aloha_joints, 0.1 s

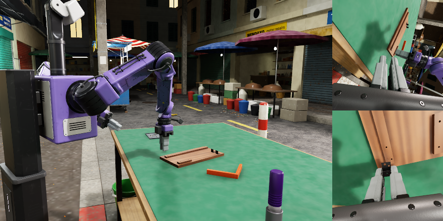R joints 128 22 28 105 -41 -52 -107, 484 -172 825, -1 1 -100, -21 -98 -1, 16. L joints 144 61 4 136 83 -16 95, 416 133 891, 43 -78 -45, 22 -40 89, 10. Torso joints 696. Base. Camera -356 -1067 1203, 68 71 -15, 72 -69 0
[2.507, 1.065, 0.073, 2.381, 1.448, -0.281, 1.665, 0.10, 2.237, 0.384, 0.496, 1.834, -0.709, -0.901, -1.867, 0.17, 0.696, 0.000, 0.000, 0.000]

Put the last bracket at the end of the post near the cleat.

[2.508, 1.067, 0.073, 2.381, 1.449, -0.280, 1.664, 0.10, 2.209, 0.385, 0.480, 1.836, -0.771, -0.864, -1.910, 0.00, 0.696, 0.000, 0.000, 0.000]
